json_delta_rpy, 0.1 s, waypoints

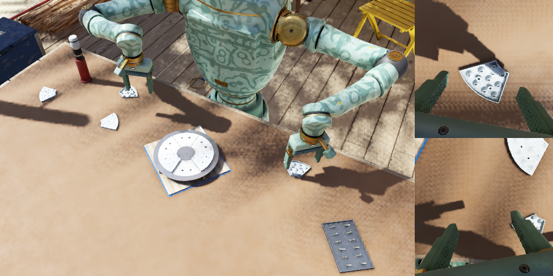R 432 -189 122, 0 1 -100, 32 -95 -1, 73. L 394 426 51, -1 0 -100, 71 -71 0, 96. Base. Camera 1171 527 976, -57 -34 -75, -50 86 0

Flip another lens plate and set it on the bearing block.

{"right": {"position": {"x": -0.2, "y": -0.4, "z": -0.8}, "rotation": {"roll": -0.1, "pitch": 0.2, "yaw": 0.4}}, "left": {"position": {"x": -0.3, "y": 0.5, "z": -10.5}, "rotation": {"roll": 0.1, "pitch": 0.0, "yaw": 0.0}}, "base": {"forward": -0.2, "left": 0.2, "turn_left": 0.0}}
